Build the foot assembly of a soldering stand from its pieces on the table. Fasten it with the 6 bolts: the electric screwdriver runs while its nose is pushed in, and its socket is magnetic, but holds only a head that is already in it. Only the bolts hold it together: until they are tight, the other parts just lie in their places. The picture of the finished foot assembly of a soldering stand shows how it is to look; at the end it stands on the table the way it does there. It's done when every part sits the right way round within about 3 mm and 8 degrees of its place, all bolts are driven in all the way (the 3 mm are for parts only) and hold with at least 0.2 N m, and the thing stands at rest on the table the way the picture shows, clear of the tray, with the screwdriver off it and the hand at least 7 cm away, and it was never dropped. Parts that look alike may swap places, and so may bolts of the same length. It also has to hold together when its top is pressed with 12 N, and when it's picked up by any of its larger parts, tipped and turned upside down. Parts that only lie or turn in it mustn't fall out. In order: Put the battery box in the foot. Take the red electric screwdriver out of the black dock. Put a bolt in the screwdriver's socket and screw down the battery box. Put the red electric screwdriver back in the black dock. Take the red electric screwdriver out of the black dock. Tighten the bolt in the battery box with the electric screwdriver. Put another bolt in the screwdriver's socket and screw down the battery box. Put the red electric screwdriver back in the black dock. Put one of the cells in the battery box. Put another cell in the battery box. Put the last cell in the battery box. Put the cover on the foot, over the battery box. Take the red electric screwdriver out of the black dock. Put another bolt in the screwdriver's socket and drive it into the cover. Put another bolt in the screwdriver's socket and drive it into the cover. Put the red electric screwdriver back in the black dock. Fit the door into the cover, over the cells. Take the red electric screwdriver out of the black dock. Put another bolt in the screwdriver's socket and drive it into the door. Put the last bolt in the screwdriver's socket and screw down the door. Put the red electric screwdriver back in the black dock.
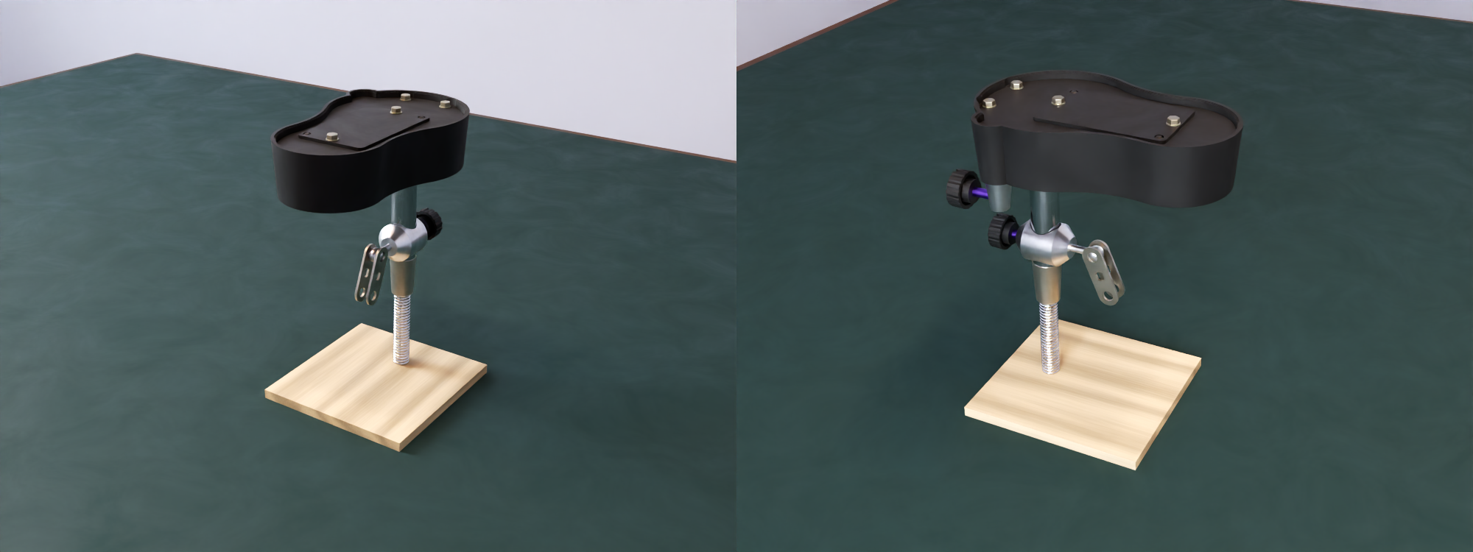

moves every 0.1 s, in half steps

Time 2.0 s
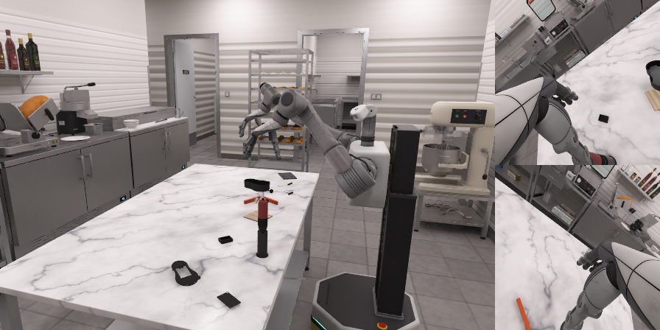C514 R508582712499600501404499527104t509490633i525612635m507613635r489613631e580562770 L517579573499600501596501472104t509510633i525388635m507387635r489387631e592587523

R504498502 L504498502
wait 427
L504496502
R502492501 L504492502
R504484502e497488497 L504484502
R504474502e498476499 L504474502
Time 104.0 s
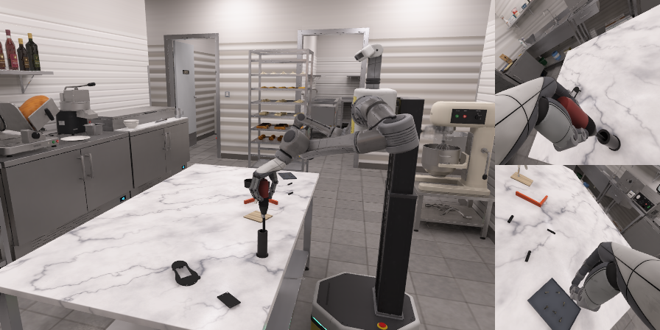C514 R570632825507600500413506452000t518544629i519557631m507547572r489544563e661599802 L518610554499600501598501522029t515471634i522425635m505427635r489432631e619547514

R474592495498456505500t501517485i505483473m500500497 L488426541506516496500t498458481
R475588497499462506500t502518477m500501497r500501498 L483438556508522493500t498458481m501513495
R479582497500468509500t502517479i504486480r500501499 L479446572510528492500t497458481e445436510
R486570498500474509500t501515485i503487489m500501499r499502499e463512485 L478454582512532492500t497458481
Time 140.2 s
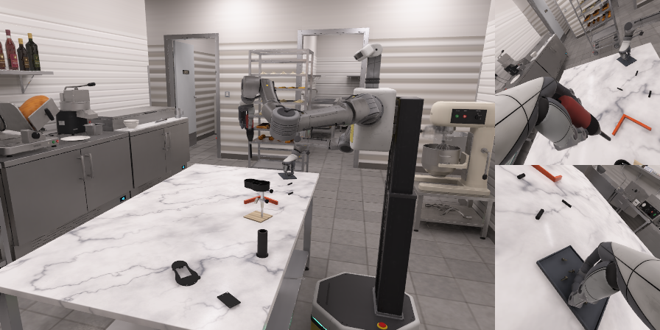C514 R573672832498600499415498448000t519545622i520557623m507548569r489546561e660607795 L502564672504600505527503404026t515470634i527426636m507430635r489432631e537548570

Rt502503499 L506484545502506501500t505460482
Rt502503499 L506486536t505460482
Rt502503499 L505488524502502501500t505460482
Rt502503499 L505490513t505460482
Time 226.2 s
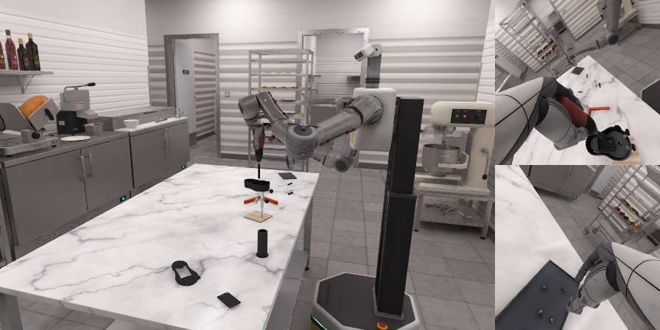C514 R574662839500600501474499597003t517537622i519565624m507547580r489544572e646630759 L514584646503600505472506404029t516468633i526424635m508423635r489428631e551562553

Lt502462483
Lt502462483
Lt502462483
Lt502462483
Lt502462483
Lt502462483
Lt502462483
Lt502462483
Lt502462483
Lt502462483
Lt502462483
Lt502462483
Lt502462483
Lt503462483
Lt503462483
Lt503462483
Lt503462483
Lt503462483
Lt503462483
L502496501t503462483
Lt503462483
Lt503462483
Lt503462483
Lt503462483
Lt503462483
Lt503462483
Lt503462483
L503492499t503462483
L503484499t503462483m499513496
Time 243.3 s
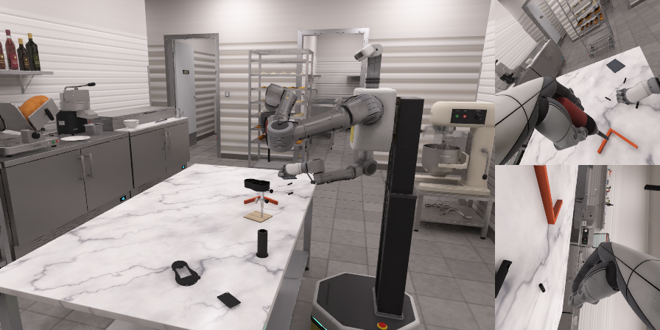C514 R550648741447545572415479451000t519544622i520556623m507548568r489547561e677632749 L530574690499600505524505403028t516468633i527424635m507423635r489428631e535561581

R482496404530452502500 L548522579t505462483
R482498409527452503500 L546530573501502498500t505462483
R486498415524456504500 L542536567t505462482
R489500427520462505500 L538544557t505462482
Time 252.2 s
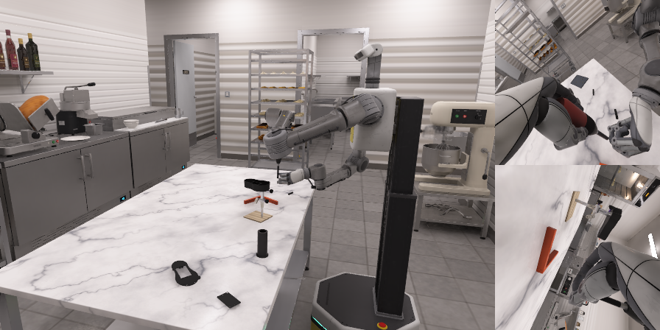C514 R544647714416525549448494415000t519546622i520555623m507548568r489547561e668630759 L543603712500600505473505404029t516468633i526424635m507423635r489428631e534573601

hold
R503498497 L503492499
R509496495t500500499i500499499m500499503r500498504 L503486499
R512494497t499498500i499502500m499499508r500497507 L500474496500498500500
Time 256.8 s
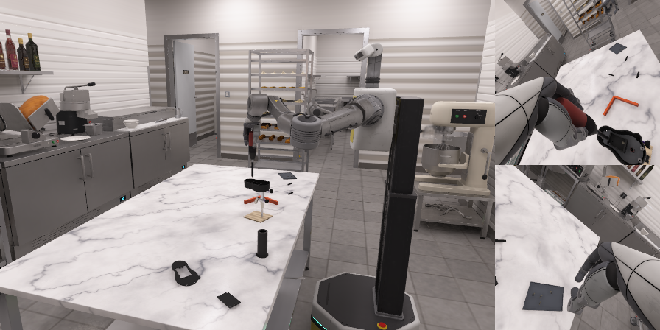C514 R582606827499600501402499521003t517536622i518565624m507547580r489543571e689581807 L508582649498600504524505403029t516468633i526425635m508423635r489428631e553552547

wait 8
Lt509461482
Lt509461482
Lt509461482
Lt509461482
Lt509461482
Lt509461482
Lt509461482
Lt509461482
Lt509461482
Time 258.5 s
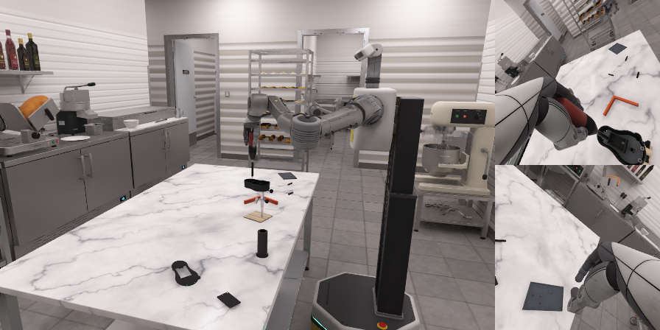C514 R582606827499600501402499521003t517536622i518565624m507547580r489543571e689581807 L508582649498600504524505403029t516468633i526425635m508423635r489428631e553552547

L503500497t509461482
L503508497t509461482
L505516498t509461482
L506524496t509461482
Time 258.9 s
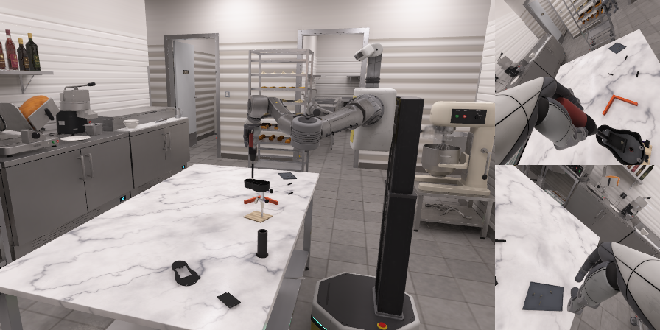C514 R582606827499600501402499521003t517536622i518565624m507547580r489543571e689581807 L508585649498600504524505403029t516468633i526425635m508423635r489428631e554553547

L506524496t509461482
L504518495t509461482
L503508497t509461482
L503502499t509461482
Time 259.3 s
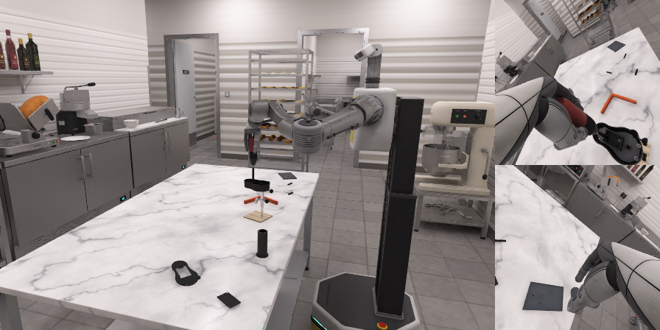C514 R582606827499600501402499521003t517536622i518565624m507547580r489543571e689581807 L509589649498600504524505403029t516468633i526425635m508423635r489428631e555556546

L503500499t509461482
Lt510461482
Lt510461482
Lt510461482
Lt510461482
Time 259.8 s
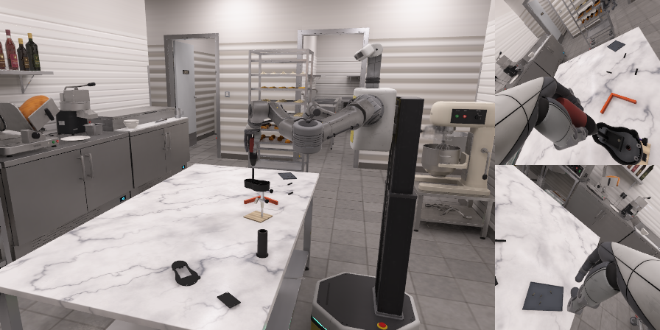C514 R582606827499600501402499521003t517536622i518565624m507547580r489543571e689581807 L509590649498600504524505403029t516468633i526425635m508423635r489428631e555556546

Lt510461482
Lt510461482
Lt510461482
Lt510461482
L503498499t510461482
L502500501t510461482
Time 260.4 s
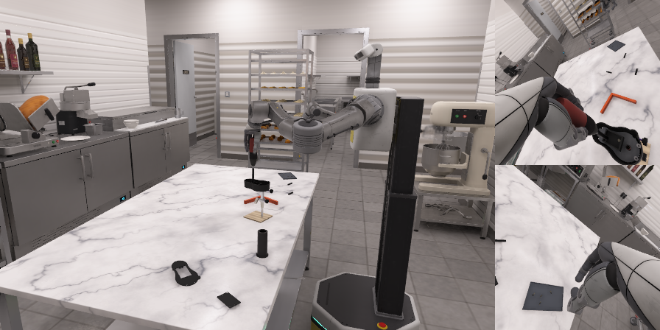C514 R582606827499600501402499521003t517536622i518565624m507547580r489543571e689581807 L509590649498600504524505403029t516468633i526425635m508423635r489428631e555556546

L500500500t510461482
L501500498t510461482
L501500498t510461482
Lt510461482
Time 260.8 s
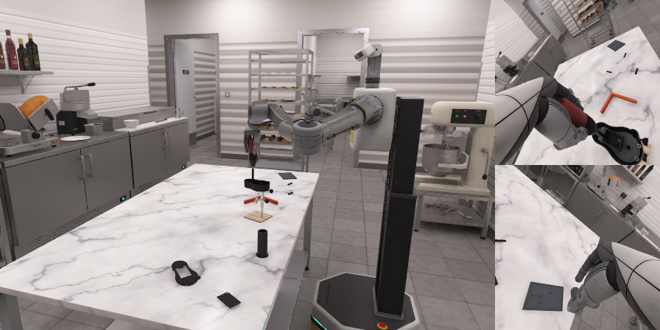C514 R582606827499600501402499521003t517536622i518565624m507547580r489543571e689581807 L508591649498600504524505403029t516468633i526425635m508423635r489428631e555557547

L501498498t510461482
L503500499t510461482
L503502499t510461481
Lt510461481
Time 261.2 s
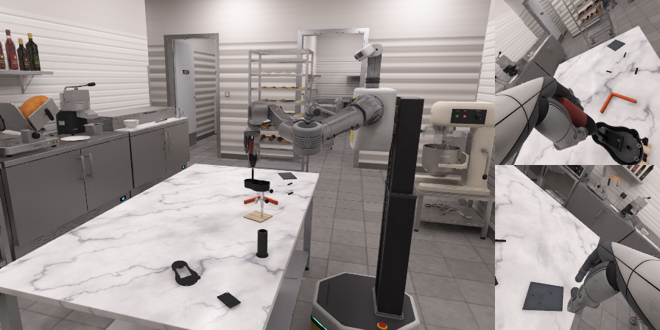C514 R582606827499600501402499521003t517536622i518565624m507547580r489543571e689581807 L508592649498600504524505403029t516468633i526424635m508423635r489428631e555557547

Lt510461482
Lt510461482
Lt510461481
Lt511461481
Lt511461481
Lt511461481
Lt511461481
L503498497t511461481m499513495
L503500497t511461481
L503502499t511461481
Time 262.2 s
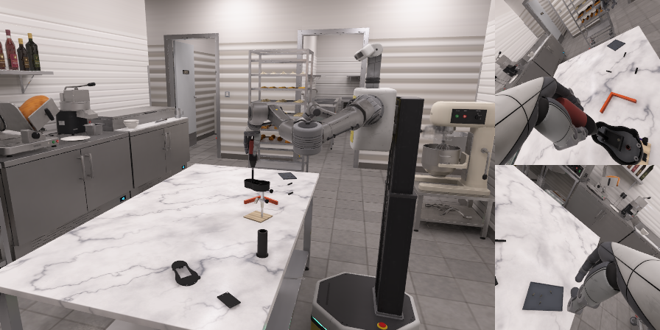C514 R582606827499600501402499521003t517536622i518565624m507547580r489543571e689581807 L508592649498600504524505403028t516468633i526424635m507423635r489428631e555557547

L503502499t511461482
L501502498t511461482
Lt511461482
L501502498t511461482
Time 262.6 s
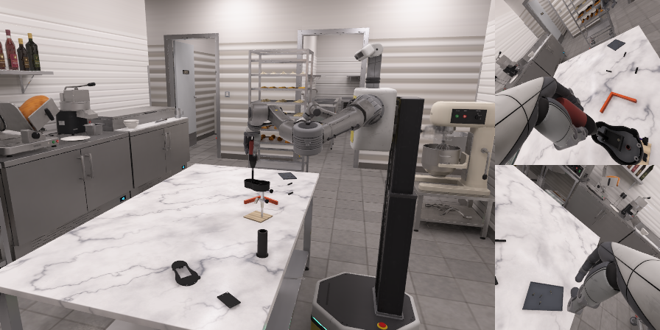C514 R582606827499600501402499521003t517536622i518565624m507547580r489543571e689581807 L508593649498600504524505403028t516468633i526424635m507423635r489428631e555558547

Lt511461482
L501502498t511461482m500513496
Lt511461482
Lt511461482
Lt511461482
L501504498t511461482
Lt511461482
Lt511461482
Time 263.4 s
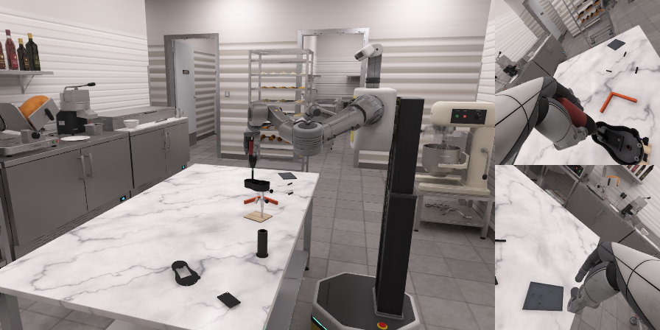C514 R582606827499600501402499521003t517536622i518565624m507547580r489543571e689581807 L508593649497600505524505403028t516468633i526424635m507423635r489428631e555558547

Lt511461482
L503504497t511461482
Lt511461482
Lt511461482
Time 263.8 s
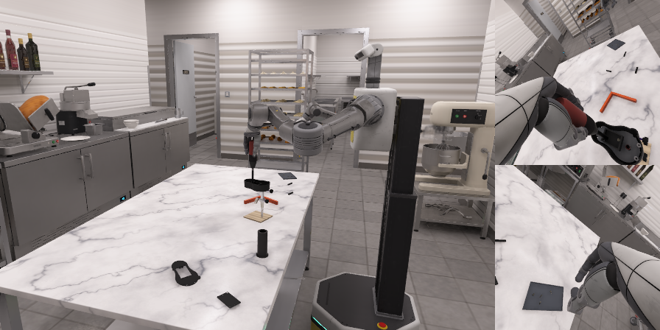C514 R582606827499600501402499521003t517536622i518565624m507547580r489543571e689581807 L508593649497600505524505403028t516468633i526424635m507423635r489428631e555558547

Lt511461482
Lt511461482
Lt511461482
Lt511461482
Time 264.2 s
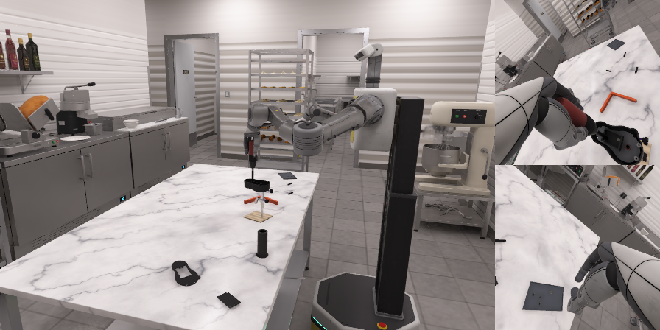C514 R582606827499600501402499521003t517536622i518565624m507547580r489543571e689581807 L508593649497600505524505403028t516468633i526424635m507423635r489428631e555558547

L503502499t511461482
Lt511461482
L503504499t511461482
Lt511461482
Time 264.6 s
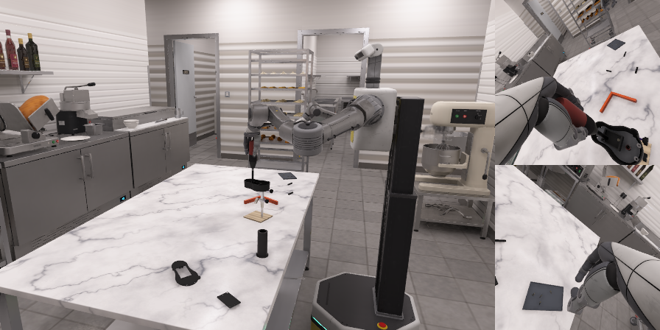C514 R582606827499600501402499521003t517536622i518565624m507547580r489543571e689581807 L508593649497600504524505403028t516468633i526424635m507423635r489428631e555558547

Lt511461482
L502504496t511461482
Lt511461482
Lt511461482
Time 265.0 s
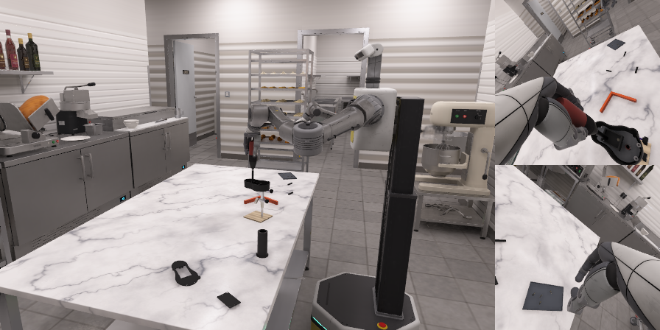C514 R582606827499600501402499521003t517536622i518565624m507547580r489543571e689581807 L508593649497600505524505403028t516468633i526424635m507423635r489428631e555558547

Lt511461482
Lt511461482
Lt511461482
Lt511461482
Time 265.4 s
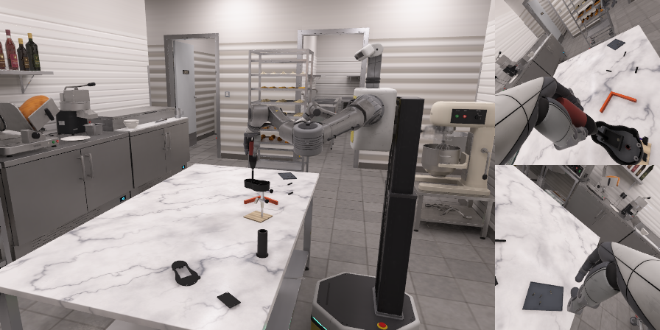C514 R582606827499600501402499521003t517536622i518565624m507547580r489543571e689581807 L508594649497600505524505403028t516468633i526424635m507423635r489428631e555558547

Lt511461482
L502504496t511461482
Lt511461482
L501504498t511461482
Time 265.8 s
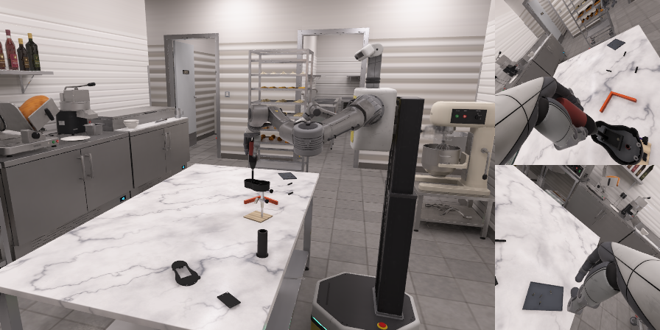C514 R582606827499600501402499521003t517536622i518565624m507547580r489543571e689581807 L508594649497600505524505403028t516468633i526424635m507423635r489428631e556558547

Lt511461482
Lt511461482
Lt511461482
Lt511461482
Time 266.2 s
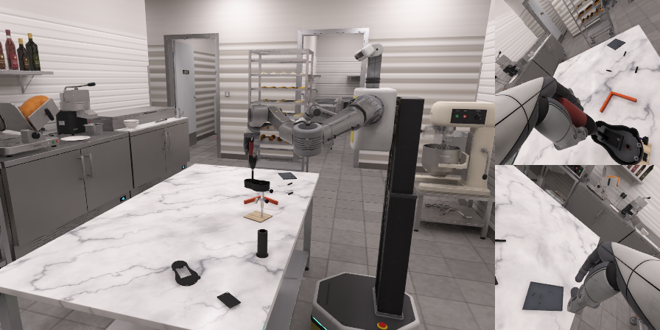C514 R582606827499600501402499521003t517536622i518565624m507547580r489543571e689581807 L508594649497600505524505403028t516468633i526424635m507423635r489428631e555558547

Lt511461482
Lt511461482
Lt511461482
Lt511461482
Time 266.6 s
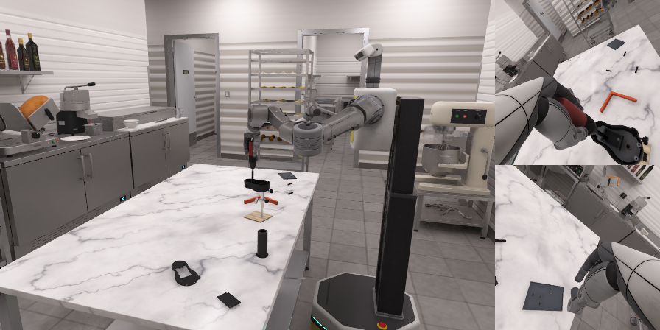C514 R582606827499600501402499521003t517536622i518565624m507547580r489543571e689581807 L508594649497600505524505403028t516468633i526424635m507423635r489428631e555558547

Lt511461482
Lt511461482
Lt511461482
Lt511461482
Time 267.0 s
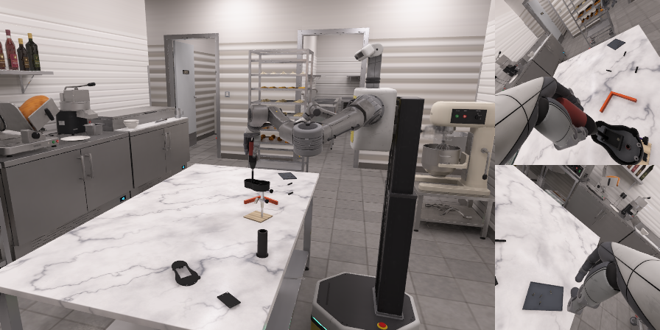C514 R582606827499600501402499521003t517536622i518565624m507547580r489543571e689581807 L508594649497600505524505403028t516468633i526424635m507423635r489428631e555558547

L503504497t511461482
Lt511461482
L503504499t511461482
Lt511461482
